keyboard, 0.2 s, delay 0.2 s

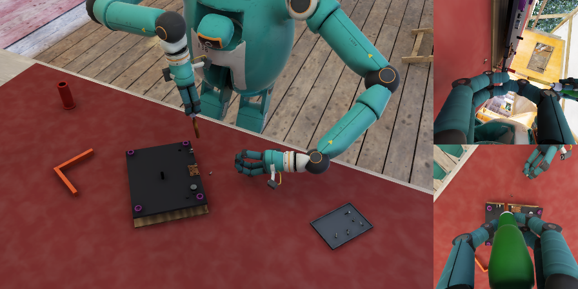R -71 670 820, 14 99 -3, 38 -9 -92, 17, tips 0 -17 145, 12 21 146, -12 14 146. L 59 838 768, -95 24 20, -27 -94 -18, 0, tips 0 4 129, 12 -3 130, -12 -3 130. Base. Camera 918, 0 70 71, 100 -1 0

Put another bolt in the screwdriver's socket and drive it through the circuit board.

R> d38 f3 s20 l1 x15 L> d3 r4 s2 i7 j2
